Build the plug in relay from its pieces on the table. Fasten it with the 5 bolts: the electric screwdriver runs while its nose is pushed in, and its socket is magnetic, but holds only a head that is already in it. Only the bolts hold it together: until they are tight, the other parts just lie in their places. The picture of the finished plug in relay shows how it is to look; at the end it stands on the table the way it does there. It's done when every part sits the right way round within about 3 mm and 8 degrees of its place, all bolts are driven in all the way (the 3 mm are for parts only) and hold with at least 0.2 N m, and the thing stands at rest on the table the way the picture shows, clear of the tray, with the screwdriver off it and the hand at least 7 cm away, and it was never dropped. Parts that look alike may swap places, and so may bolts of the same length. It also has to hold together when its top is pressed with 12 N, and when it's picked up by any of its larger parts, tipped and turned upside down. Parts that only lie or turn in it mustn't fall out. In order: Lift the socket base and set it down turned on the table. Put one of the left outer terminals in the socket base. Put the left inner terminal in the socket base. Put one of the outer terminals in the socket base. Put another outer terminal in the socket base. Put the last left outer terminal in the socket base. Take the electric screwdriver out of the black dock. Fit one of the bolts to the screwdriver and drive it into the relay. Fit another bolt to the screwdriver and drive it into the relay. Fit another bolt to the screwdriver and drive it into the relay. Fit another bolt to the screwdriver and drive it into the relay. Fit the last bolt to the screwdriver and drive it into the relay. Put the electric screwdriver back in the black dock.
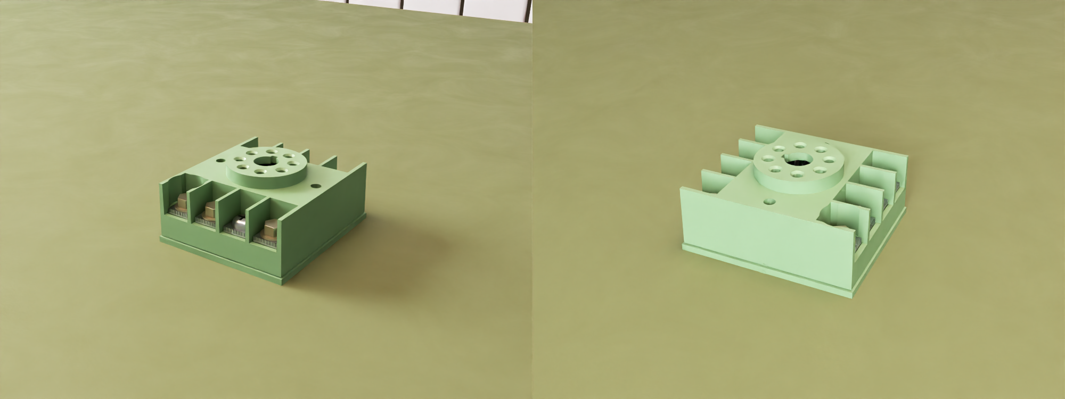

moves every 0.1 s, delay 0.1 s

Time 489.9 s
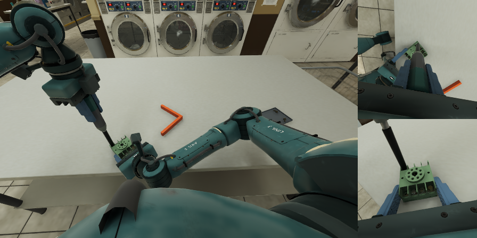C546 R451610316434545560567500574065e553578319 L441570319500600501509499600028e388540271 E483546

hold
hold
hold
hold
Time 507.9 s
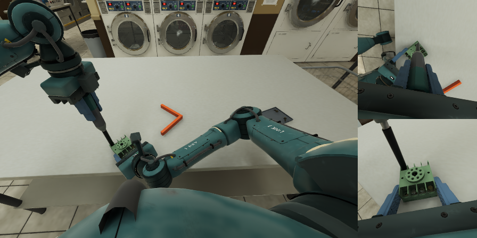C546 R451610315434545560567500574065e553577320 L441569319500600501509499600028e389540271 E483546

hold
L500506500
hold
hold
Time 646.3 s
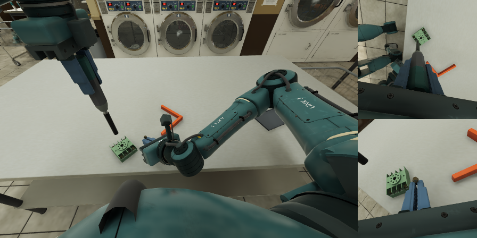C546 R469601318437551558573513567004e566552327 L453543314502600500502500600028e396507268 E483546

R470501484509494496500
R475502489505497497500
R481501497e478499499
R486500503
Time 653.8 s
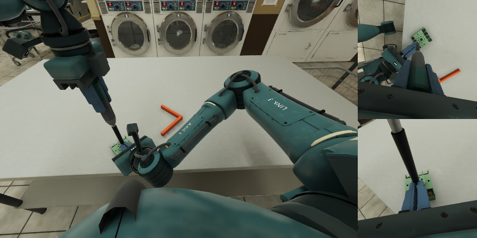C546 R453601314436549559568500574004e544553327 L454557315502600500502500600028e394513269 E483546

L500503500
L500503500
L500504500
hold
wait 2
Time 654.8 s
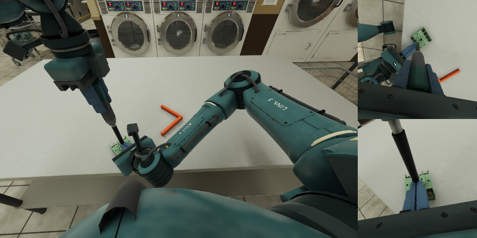C546 R453601314436549559568500574001e544553327 L453557315502600501502499600028e393515270 E483546

hold
L501500500
R500499500501500500540 L500498500
R500499500501500500540
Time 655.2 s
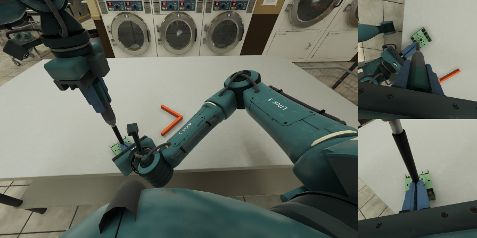C546 R453601314436549559568500574003e544553327 L453557315502600500502500600028e394515270 E483546

R500500500500500500540
R501501500499500500540
R501501500500500500534
hold
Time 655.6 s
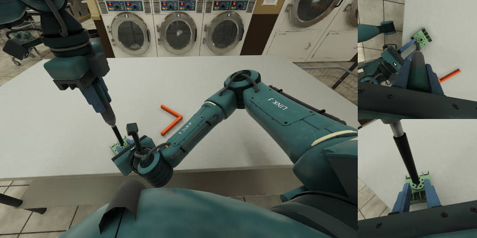C546 R453600314436548559568500574032e544553327 L453557315502600500502500600028e393515270 E483546

R500501499
hold
hold
hold
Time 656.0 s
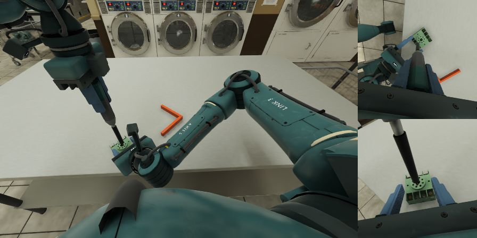C546 R453601314436548559568500574057e544553327 L453557315502600500502500600028e393515270 E483546

hold
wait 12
R500500500500500500527
R500502500
R500505500 L500499501
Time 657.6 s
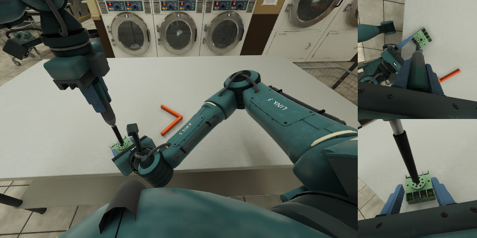C546 R453601314436548559568500574057e544553327 L453557315502600500502500600028e393515270 E483546

R499510501 L497499505
R498514502500500501500 L492499509
R497515502501500502500 L488500513
R498515501501500502500 L487502515
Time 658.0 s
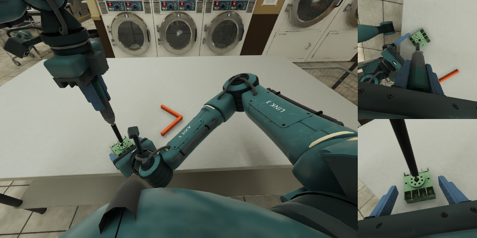C546 R452605314435548559568500574084e544556327 L452557317502600500502500600028e393516270 E483546

R498513501 L488505514
R499510500 L490508513
L494511508
R500501500 L498512504
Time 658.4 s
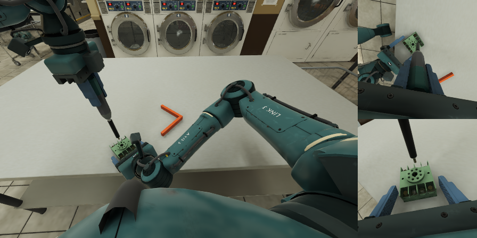C546 R452610315434546560568501574084e543560326 L447559322502600500502500600028e393518271 E483546

L500511501
L500508499
L500504499
hold
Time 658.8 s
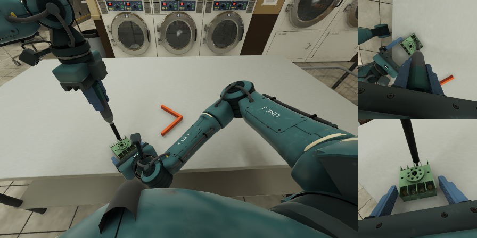C546 R451611315434546560568501574084e543560326 L446565324502600500502500600028e393520271 E483546

hold
L500499500
hold
hold
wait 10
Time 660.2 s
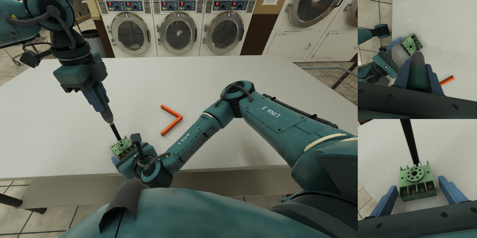C546 R452611315434546560568501574084e543560326 L446565324502600500502500600028e393520271 E483546

R500500500500500500460
R500500500500500500460
R500500500500500500460
R500500500500500500460
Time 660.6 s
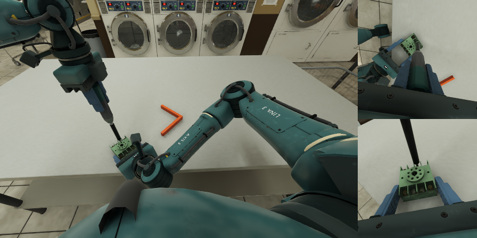C546 R451611315434546560568501574066e543560326 L446565324502600500502500600028e393520271 E483546

R500500500500500500490
R500500500500500500490
R500500500500500500490
R500501500
R500502500
R500504500
R500504500500500500500
R500505500
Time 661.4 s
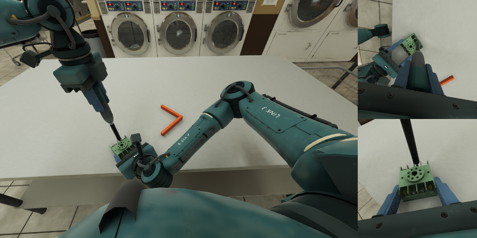C546 R451611315434546560568501574065e543560326 L446565324502600500502500600028e392520271 E483546

hold
hold
hold
hold
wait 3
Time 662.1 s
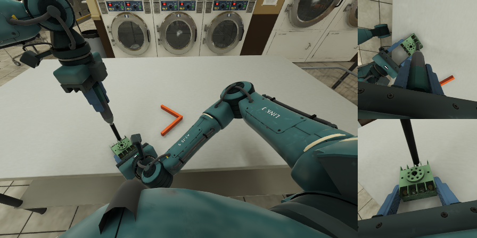C546 R451611315434545560568501574065e543560326 L446565324502600500502500600028e392521271 E483546

hold
hold
hold
hold
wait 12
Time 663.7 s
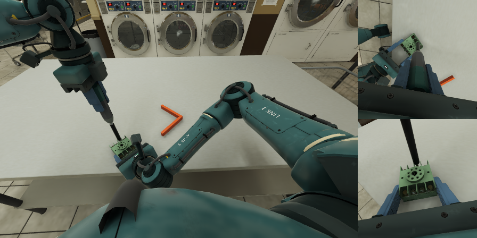C546 R451611315434545560568501574065e543560326 L446565324502600500502500600028e392520271 E483546

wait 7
L500502500
L500505500
L500506500
L499506500
L499506501
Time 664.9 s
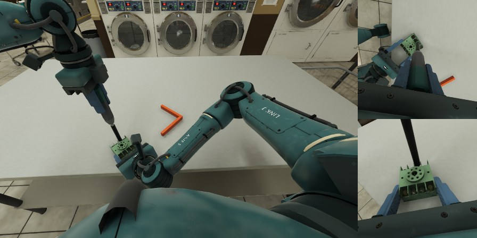C546 R451611315434545560568501574065e543560326 L446566324502600500502500600028e392521271 E483546

L500506501
L500506500
L500507500
hold
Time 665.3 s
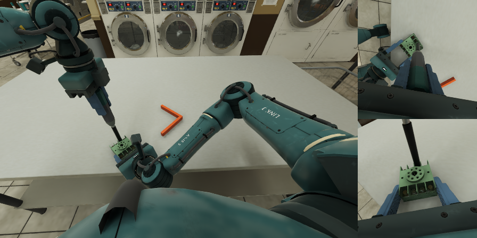C546 R451611315434545560568501574065e543560326 L446569324502600500502500600028e392522271 E483546

hold
L499505500
hold
L499506500
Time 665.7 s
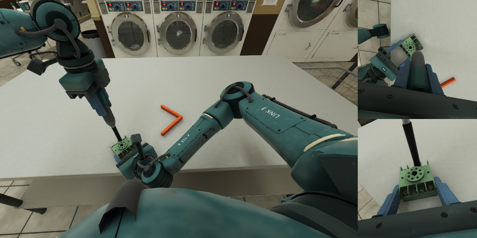C546 R451611315434545560568501574065e543560326 L446569324502600500502500600028e392522271 E483546

hold
hold
hold
hold
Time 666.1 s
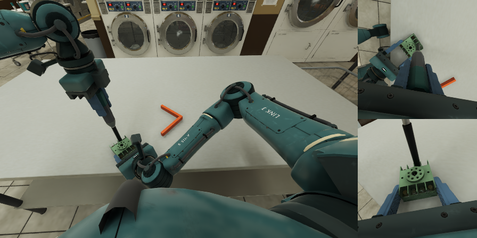C546 R451611315434545560568501574065e543560326 L446569324502600500502500600028e392523271 E483546

L499506501
hold
hold
L500505500
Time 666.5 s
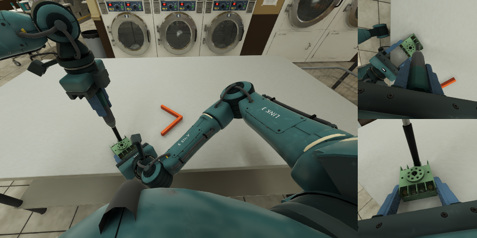C546 R451611315434545560568501574065e543560326 L446570324502600500502500600028e392523271 E483546

L500506500
L500506500500500500500
hold
hold
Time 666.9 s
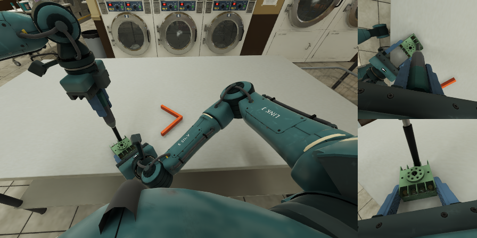C546 R451611315434545560568501574065e543560326 L446570324502600500502500600028e392523272 E483546

hold
hold
L499506501
hold
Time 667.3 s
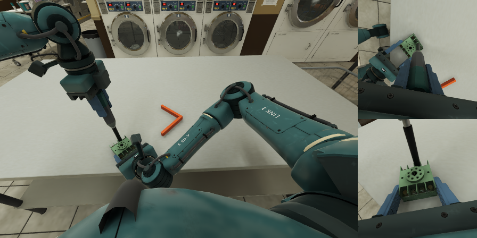C546 R451611315434545560568501574065e543560326 L446570324502600500502499600028e392523271 E483546

hold
hold
hold
hold
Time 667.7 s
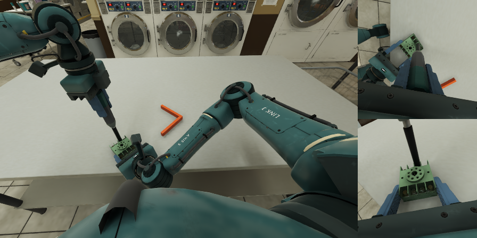C546 R451611315434545560568501574065e543560326 L446570324502600500502500600028e392523272 E483546

L500506500
hold
hold
hold
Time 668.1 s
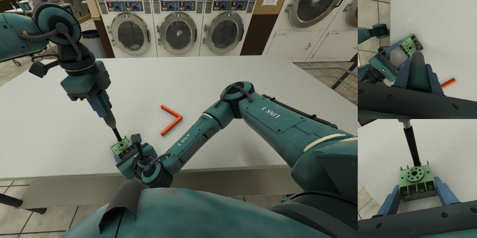C546 R451611315434545560568501574065e543560326 L446571324502600500502499600028e392523272 E483546

hold
hold
hold
L499506501
hold
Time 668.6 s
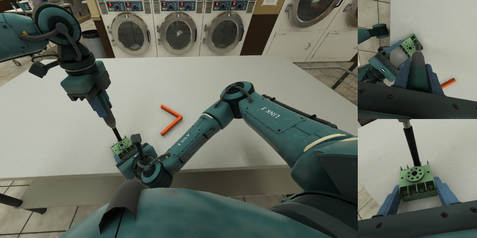C546 R451611315434545560568501574065e543560326 L446571324502600501502499600029e392523271 E483546

hold
L500506500
hold
hold
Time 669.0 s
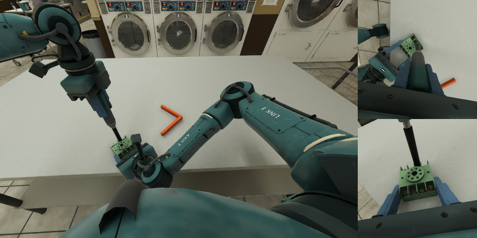C546 R451611315434545560568501574065e543560326 L446571324502600500502500600029e392523272 E483546

hold
hold
Le499533506
hold
L499505501
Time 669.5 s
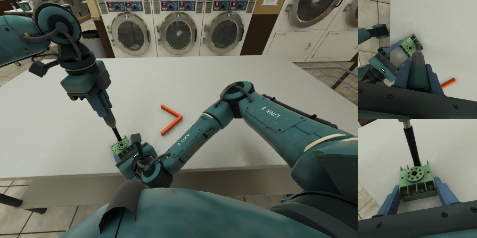C546 R451610315434545560568501574065e543560326 L446570324502600501502499600029e392528273 E483546

L499503501500499500500
L500501501500498500500
L500500501500498500500
L500499500500498500500
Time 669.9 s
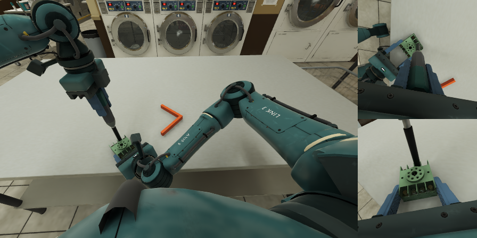C546 R451610315434545560568501574065e543560326 L446569324502600500500500600029e392530273 E483546

L499498500
L499496500
L499494500
L499493500
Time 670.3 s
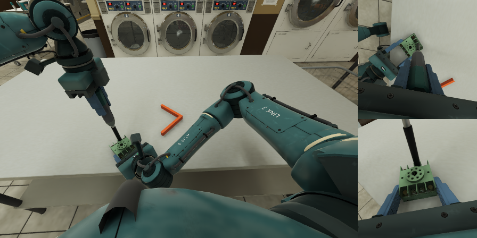C546 R451610315434545560568501574065e543560326 L446568324503600501499500600029e392529273 E483546

L500493500
L500494500
L500494501
L500496501
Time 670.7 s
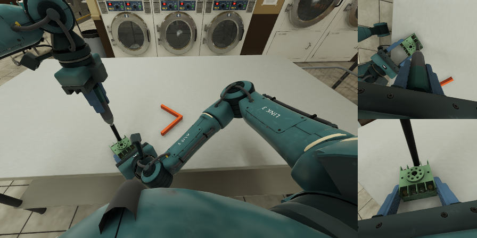C546 R451610315434545560568501574065e543560326 L446566324502600500499500600029e392528273 E483546

hold
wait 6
R500503500
R500501500499500499514
R500501500499500499513
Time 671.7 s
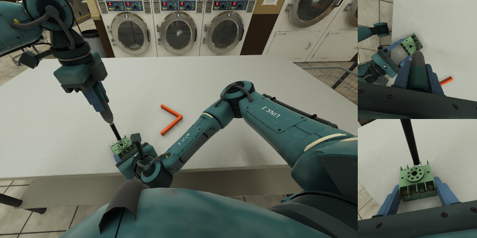C546 R451610315434545560568501574065e543560326 L446565324502600500499500600029e392528273 E483546

R500500500500500500500
hold
hold
L500499500
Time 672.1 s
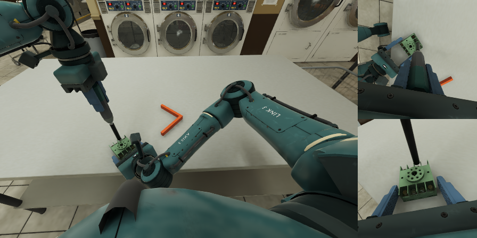C546 R451610315434546560568501574078e543560326 L446565324502600500499500600029e392528273 E483546

hold
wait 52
R503496496 L500494500e500493499
R508491492 L501487499e501484498
R513487488 L502479498e503479497
